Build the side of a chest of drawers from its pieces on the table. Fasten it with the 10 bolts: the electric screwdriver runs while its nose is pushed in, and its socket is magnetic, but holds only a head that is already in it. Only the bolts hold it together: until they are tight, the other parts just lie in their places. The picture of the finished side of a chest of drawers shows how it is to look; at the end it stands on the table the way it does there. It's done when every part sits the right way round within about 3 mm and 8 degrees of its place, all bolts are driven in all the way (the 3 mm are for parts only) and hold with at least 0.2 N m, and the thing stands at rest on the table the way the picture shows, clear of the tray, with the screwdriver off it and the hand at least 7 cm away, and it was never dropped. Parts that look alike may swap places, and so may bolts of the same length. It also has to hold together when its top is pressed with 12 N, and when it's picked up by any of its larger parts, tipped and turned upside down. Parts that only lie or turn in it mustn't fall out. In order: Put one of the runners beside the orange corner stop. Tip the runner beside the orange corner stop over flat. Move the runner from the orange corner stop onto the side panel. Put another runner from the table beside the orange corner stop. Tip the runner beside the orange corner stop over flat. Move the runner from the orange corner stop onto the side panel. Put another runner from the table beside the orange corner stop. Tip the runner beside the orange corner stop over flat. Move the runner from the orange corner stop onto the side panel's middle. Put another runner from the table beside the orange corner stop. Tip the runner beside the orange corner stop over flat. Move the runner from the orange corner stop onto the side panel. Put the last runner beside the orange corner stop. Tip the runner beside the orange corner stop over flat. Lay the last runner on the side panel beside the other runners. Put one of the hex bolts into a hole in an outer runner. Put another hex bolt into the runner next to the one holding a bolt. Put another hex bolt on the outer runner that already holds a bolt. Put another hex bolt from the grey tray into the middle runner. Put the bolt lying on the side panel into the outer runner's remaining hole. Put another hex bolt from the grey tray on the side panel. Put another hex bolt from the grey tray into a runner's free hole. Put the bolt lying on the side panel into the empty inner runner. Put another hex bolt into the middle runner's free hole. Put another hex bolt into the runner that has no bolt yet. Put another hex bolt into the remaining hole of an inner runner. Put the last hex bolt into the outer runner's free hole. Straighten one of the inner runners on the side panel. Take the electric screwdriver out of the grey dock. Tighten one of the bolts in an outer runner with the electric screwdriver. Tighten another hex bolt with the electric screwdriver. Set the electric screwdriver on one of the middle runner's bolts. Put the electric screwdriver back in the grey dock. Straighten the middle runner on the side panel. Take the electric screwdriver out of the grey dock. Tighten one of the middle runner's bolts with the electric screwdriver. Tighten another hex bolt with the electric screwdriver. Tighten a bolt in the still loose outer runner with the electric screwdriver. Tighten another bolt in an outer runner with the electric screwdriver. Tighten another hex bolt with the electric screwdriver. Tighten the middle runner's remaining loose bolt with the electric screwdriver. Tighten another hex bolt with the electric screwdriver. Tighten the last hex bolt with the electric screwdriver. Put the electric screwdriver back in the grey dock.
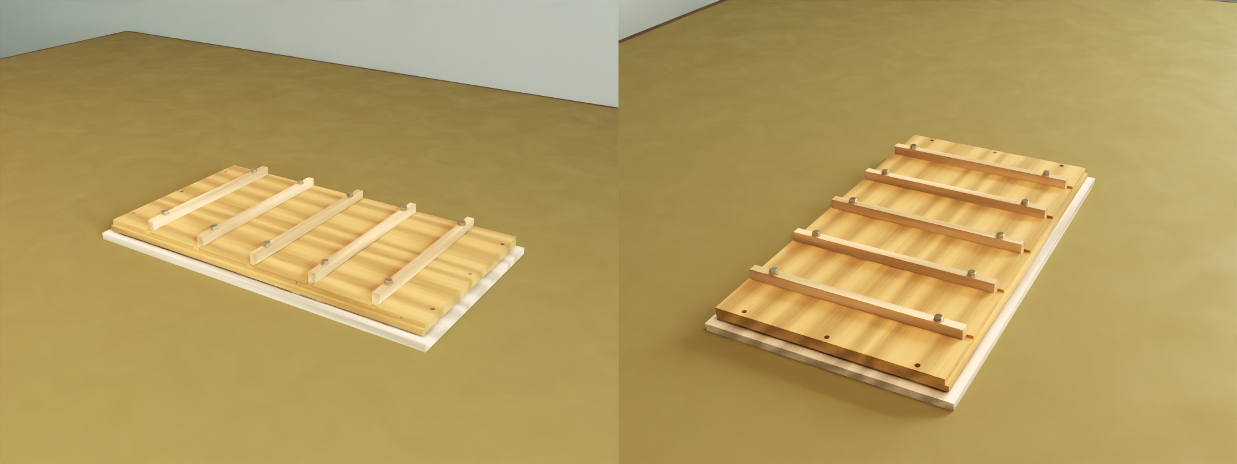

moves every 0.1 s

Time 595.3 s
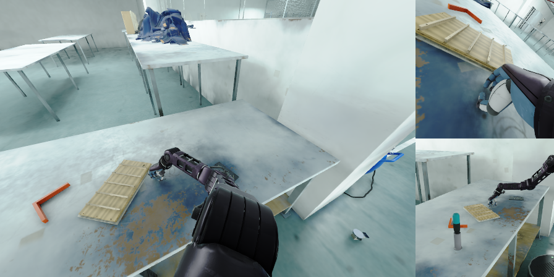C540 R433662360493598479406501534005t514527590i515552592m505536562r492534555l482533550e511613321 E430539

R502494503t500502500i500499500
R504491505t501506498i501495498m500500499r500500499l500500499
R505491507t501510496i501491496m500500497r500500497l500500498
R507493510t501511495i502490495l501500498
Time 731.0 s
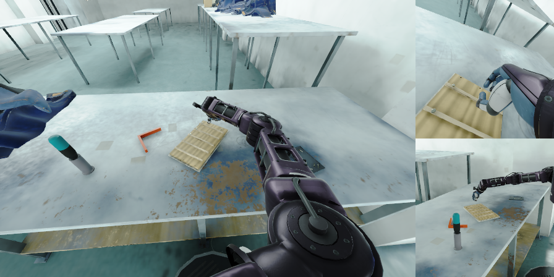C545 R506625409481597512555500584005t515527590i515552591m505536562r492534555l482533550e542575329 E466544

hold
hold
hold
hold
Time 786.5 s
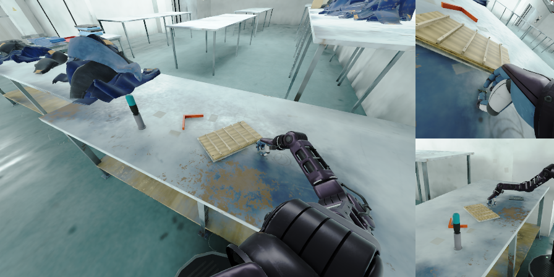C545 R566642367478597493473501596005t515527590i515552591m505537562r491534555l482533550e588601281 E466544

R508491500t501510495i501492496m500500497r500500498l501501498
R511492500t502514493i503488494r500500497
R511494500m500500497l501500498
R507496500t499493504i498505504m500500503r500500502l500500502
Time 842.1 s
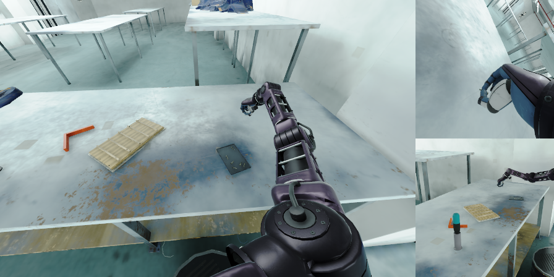C545 R551613409512599509438500579000t515533590i516544592m506536558r492535552l482533547e562579322 E466544

hold
hold
hold
hold
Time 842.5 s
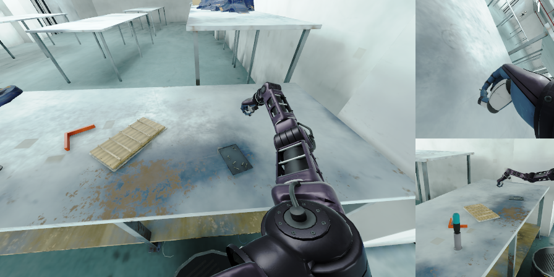C545 R552614409513599509438501579000t515533590i516544592m506536558r492535552l482533547e563579322 E466544

hold
hold
hold
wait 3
R495499498501499500500
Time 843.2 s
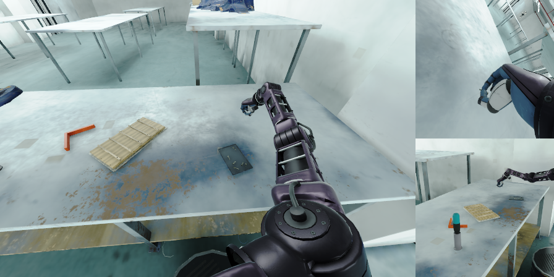C545 R552614409513599509438501579000t515533590i516544592m506536558r492535552l482533547e563579322 E466544

R485499496503496499500m500500501
R474499495506493498500l500500501
R464500495509490497500
R456500494510489496500i500499499r500499501
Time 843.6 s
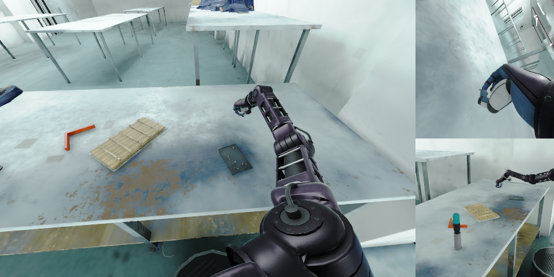C545 R540614408515597520430496571000t515533590i516544592m506536559r492535552l482533548e564583320 E466544

R450500492511487496500m500500501
R447501491511486496500
R447501491512486496500
R446500491512486496500
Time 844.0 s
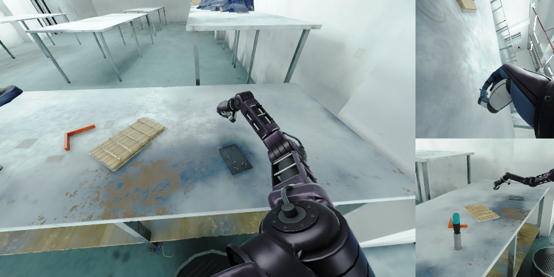C545 R519614405515591539417490555000t515533590i516544591m506536560r492534553l482533548e561589318 E466544

R448499490512486496500
R448497490512485496500
R449497492511486497500
R449497493511486497500
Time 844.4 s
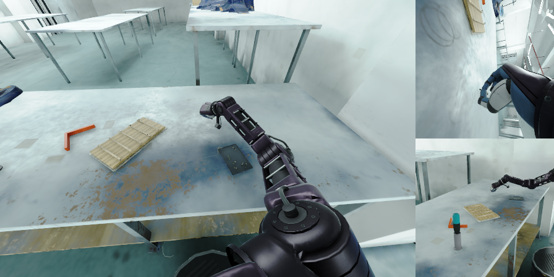C545 R497613402510582556407488535000t515533590i516544591m506536560r492534553l482533548e554594319 E466544

R446498493512486496500
R447499493512486496500
R448499493512486496500
R450499492512486496500
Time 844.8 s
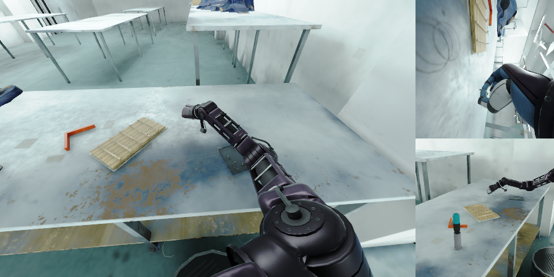C545 R475612400502571570401489513000t515533590i516544591m506536560r492534553l482533548e543596320 E466544

R451499492512485496500
R452498492512485496500
R452499492512486496500
R451499492512486496500
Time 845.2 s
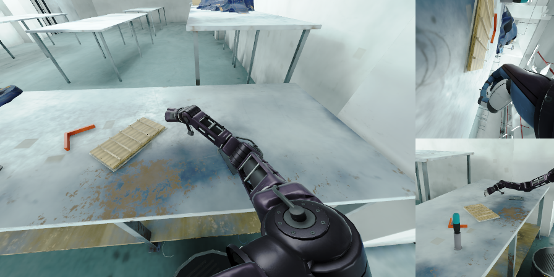C545 R454612397490558581401495491000t515533590i516544591m506536560r492534553l482533548e532596321 E466544

R450497492512486496500
R454497492511487496500
R460500492510489497500
R468504493508491498500
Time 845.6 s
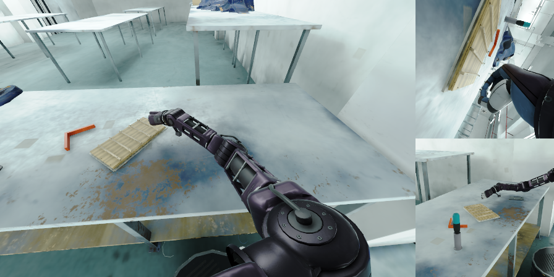C545 R436612395478546586404503474000t515533590i516544591m506536560r492534553l482533548e519593322 E466544

R478506496505494499500
R486505497503496499500
R494502498502498499500
hold
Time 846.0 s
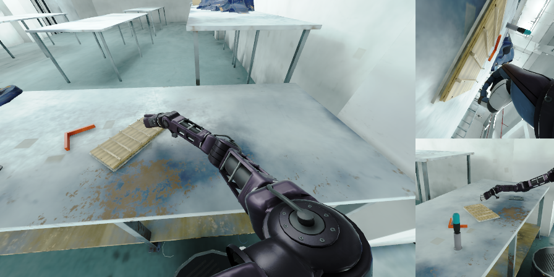C545 R430613394474543587405506469000t515533590i516544591m506536560r492534553l482533548e514592322 E466544

hold
hold
hold
hold
hold
hold
hold
hold
R500499499
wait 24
R500501499
R500506499501500499500
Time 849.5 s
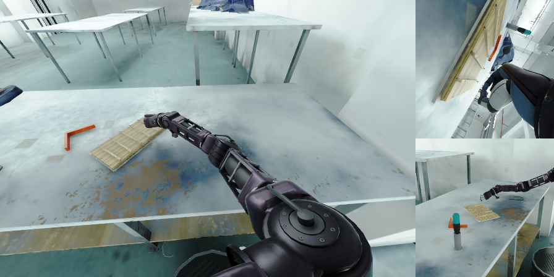C545 R431614394475543587405506469000t515533590i516544591m506536560r492534553l482533548e514592322 E466544

R499511498502500499500
R499513498503500498500
R500513498
R500511497502500498500
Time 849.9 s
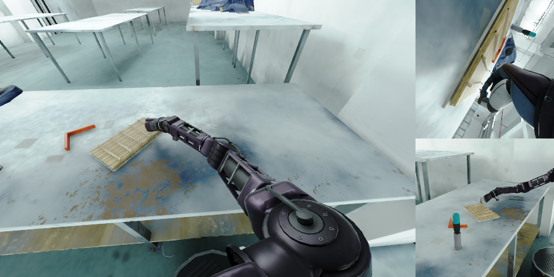C545 R431619394476541588405509469000t515533590i516544591m506536560r492534553l482533548e513593321 E466544

R500509497
R499506498
R499503499
hold
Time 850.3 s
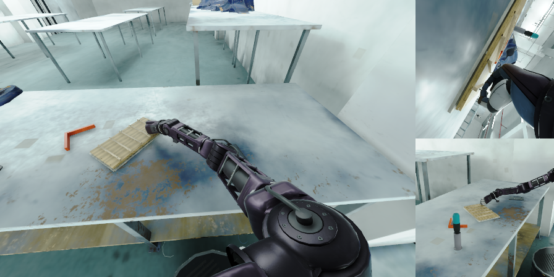C545 R430622394476540588405510469000t515533590i516544591m506536560r492534553l482533548e513594320 E466544

hold
hold
hold
hold
hold
hold
hold
hold
hold
hold
hold
hold
hold
hold
R500499499
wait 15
R501500498
R502501498
hold
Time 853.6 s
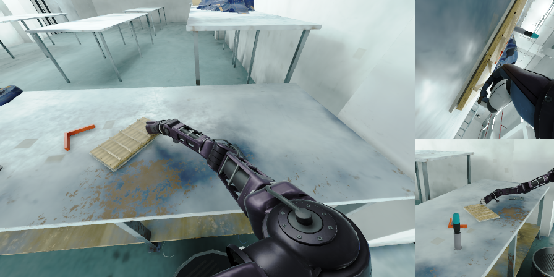C545 R431622394476541588405510469000t515533590i516544591m506536560r492534553l482533548e513594320 E466544

hold
hold
hold
hold
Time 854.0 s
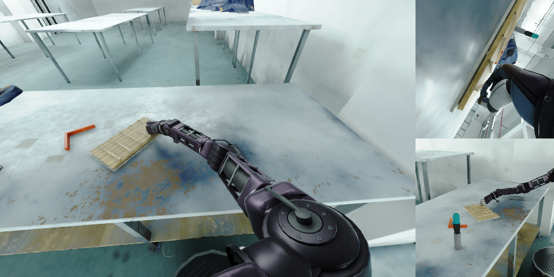C545 R431622394476541588405510469000t515533590i516543591m506536560r492534553l482533548e513594320 E466544

hold
hold
hold
hold
hold
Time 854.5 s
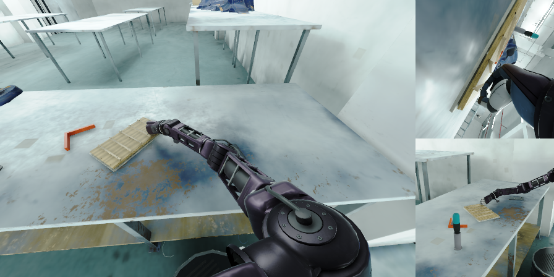C545 R431622394476541588405510469000t515533590i516543591m506536560r492534553l482533548e513594320 E466544

hold
hold
hold
hold
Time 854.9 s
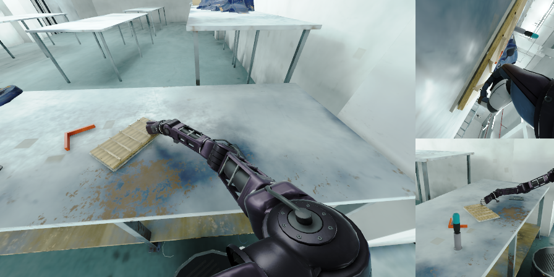C545 R431622394476541588405510469000t515533590i516543591m506536560r492534553l482533548e513594320 E466544

hold
hold
hold
hold
hold
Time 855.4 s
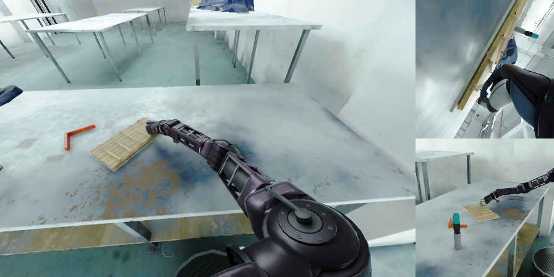C545 R431622394476541588405510469000t515533590i516543591m506536560r492534553l482533548e513594320 E466544

hold
hold
hold
Rt500499500i500501501m500500501r500500501l500500501
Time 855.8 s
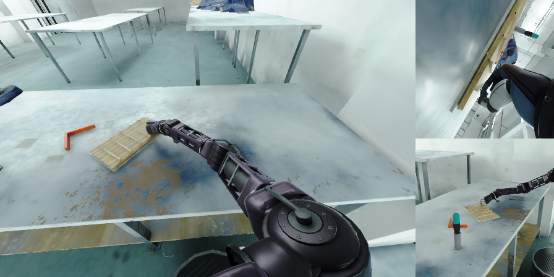C545 R431622394476541588405510469000t515533590i516543591m506536560r492534553l482533548e513594320 E466544

Rt500497500i499505501
Rt500494500i499508500m500500502r500500502l500500502
Rt500494500i499508500
hold
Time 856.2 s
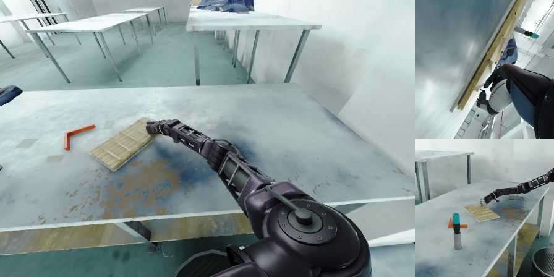C545 R431622394476541588405510469003t515528590i515551591m506536562r492534555l482533550e513594320 E466544

hold
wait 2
R500498499
R500497499
R500497498
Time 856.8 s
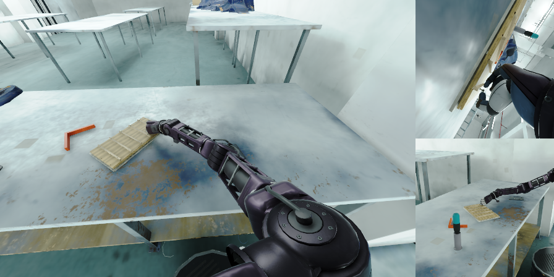C545 R431622394476541588405510469006t514526590i515553592m506536562r492534555l482533550e513594320 E466544

R501496497
R501496494
R501495492
R501492493
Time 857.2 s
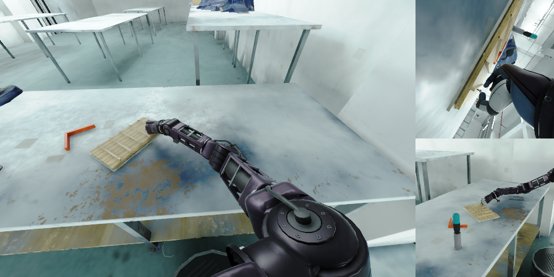C545 R431621392476540588405510469006t514526590i515553592m506536562r492534555l482533550e515596320 E466544

R501488495
R500486496
R499486497
R499489498
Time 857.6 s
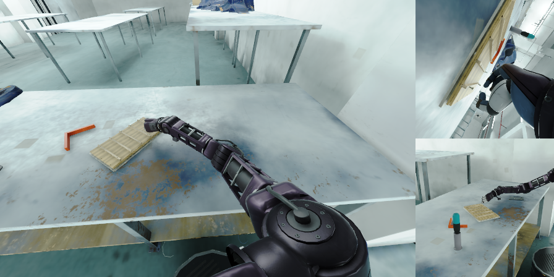C545 R432616391476541588405510469006t514526590i515553592m506536562r492534555l482533550e517595320 E466544

hold
R500498499
hold
hold
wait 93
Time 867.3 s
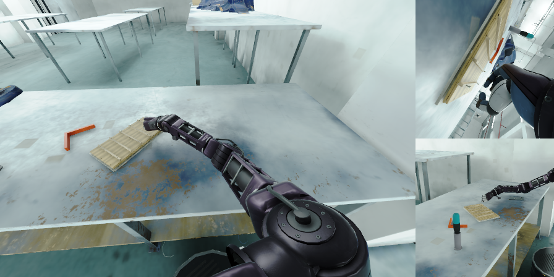C545 R432614391476541588405510469006t514526590i515553592m506536562r492534555l482533550e517595320 E466544

R507499497498501500500
R516498493494502501500
R525497490490504501500
R531498487487505502500
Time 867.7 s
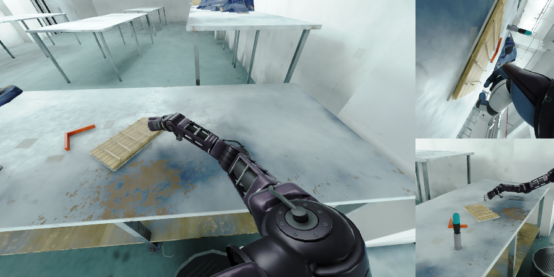C545 R438614388478547585404507472006t514526590i515553592m506536562r492534555l482533550e523597320 E466544

R537498486484505502500
R540498485482506502500
R541497484481506502500
R541497483481506502500
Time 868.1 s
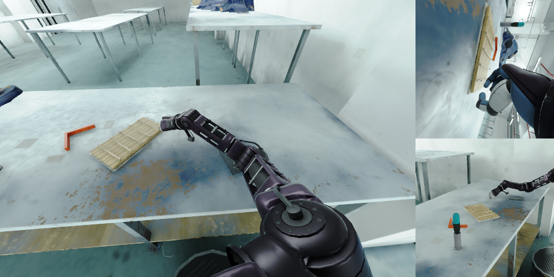C545 R456614381483568571402497480006t514526590i515553592m506536562r492534555l482533550e537598320 E466544

R542498482481506501500
R543498481481507501500
R543498481481507502500e535497492
R542499482481506502500
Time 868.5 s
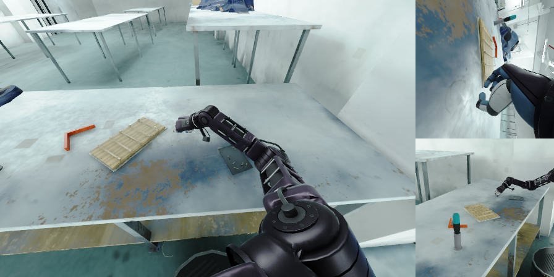C545 R472614374487583554401491490006t514526590i515553592m506536562r492534555l482533550e552597318 E466544

R542500484481506502500
R542501484481507502500
R542501485481507502500
R542501485481506502500
